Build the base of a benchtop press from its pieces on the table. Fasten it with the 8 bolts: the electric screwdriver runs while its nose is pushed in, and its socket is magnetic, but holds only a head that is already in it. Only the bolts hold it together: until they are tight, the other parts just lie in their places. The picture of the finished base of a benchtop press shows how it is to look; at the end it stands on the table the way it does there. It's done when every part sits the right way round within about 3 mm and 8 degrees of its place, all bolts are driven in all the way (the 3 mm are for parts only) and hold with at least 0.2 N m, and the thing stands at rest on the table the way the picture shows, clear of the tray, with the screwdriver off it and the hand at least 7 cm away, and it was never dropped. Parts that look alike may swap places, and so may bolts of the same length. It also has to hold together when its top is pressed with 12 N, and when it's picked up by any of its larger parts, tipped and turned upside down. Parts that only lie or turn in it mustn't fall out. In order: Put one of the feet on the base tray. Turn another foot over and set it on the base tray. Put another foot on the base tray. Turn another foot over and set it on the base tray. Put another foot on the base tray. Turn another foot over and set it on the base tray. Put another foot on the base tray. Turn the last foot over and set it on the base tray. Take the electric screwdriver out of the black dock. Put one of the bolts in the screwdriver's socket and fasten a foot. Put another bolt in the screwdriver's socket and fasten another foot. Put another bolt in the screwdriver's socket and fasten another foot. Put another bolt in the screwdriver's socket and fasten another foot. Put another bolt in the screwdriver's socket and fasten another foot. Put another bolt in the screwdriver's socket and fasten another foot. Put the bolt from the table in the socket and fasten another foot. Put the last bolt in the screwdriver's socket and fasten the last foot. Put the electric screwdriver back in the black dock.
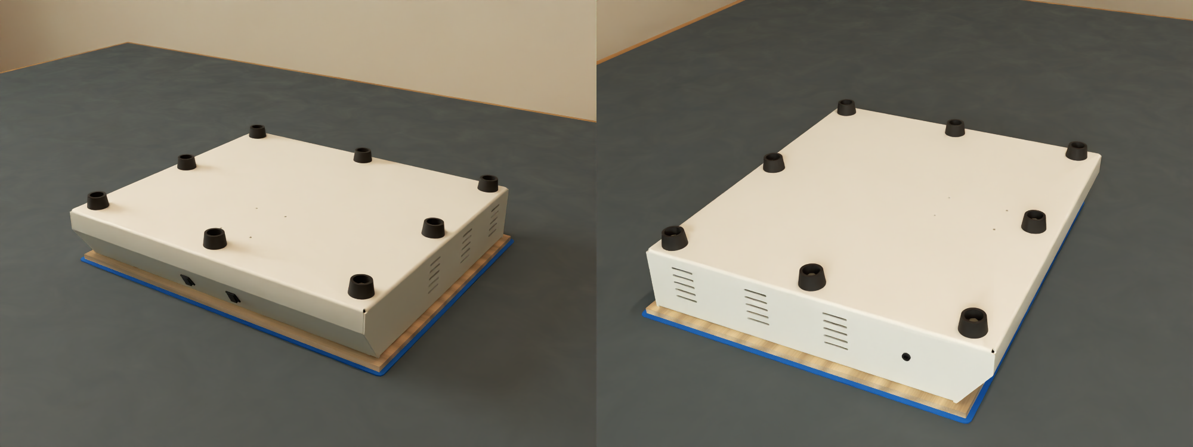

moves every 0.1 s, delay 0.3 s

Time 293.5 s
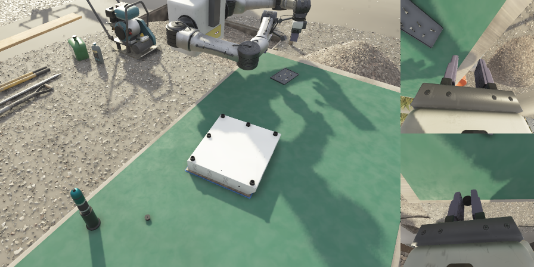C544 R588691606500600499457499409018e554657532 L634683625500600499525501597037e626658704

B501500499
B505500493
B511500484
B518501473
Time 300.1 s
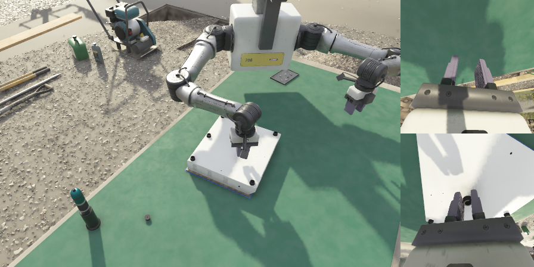C544 R538696418500600501400500494018e481658476 L654680463500600499592501538037e712656516

R478501479499502500500
R484502485
R491501492
R496500497
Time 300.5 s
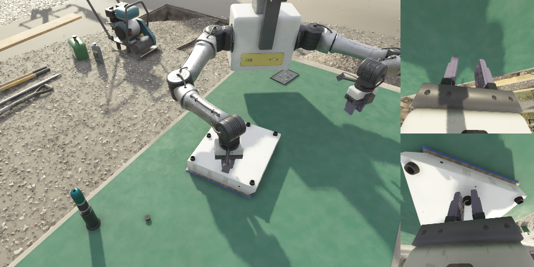C544 R524697405500600501400500497018e482658475 L654680463500600499592501538037e712656516

hold
hold
hold
hold
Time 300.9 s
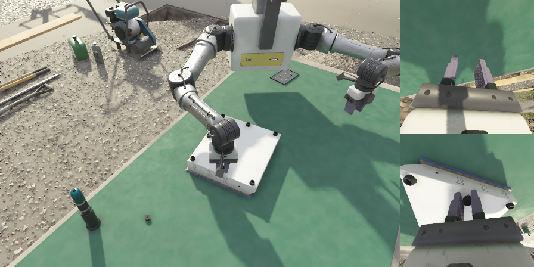C544 R520698402500600500400500498018e483657475 L654680463500600500592501538037e712656516

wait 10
R500501500
R500506502e497499501
R500512505
R499513505
R499512503
R500509501
R500506500
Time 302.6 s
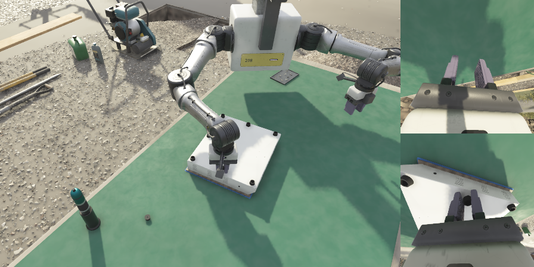C544 R520700403500600500400500498018e482658475 L654681463500600500592501538037e712656516

hold
hold
hold
hold
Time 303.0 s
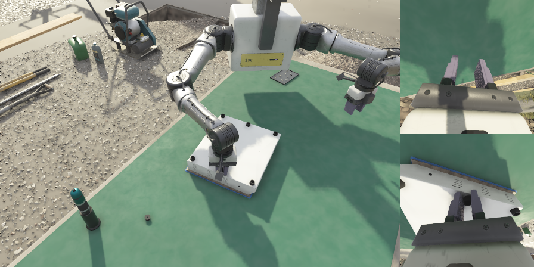C544 R520704404500600500400500498018e481660476 L654680463500600500592501538037e712656516

hold
hold
hold
hold
hold
hold
hold
hold
hold
hold
hold
hold
hold
hold
hold
hold
hold
hold
hold
hold
hold
hold
hold
hold
hold
hold
hold
hold
hold
hold
hold
hold
hold
hold
hold
hold
hold
hold
hold
hold
hold
hold
hold
hold
hold
hold
hold
hold
hold
hold
hold
hold
hold
hold
R500503500
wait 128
R500503500500500500514
R500503500500500500512
hold
hold
hold
hold
